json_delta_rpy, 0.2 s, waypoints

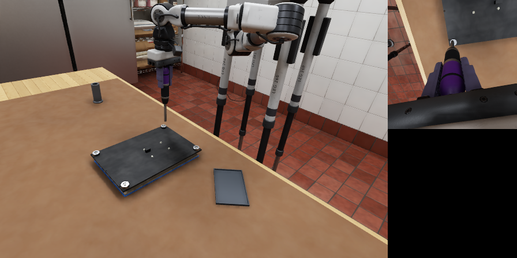R 627 -14 222, 0 1 -100, 99 10 0, 29. Base. Camera 1101 641 529, -59 -61 -52, -74 67 6

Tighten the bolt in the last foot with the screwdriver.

{"arm": {"position": {"x": 0.3, "y": -2.5, "z": -5.3}, "rotation": {"roll": -0.1, "pitch": 0.0, "yaw": -0.1}, "grip": 0.00}}
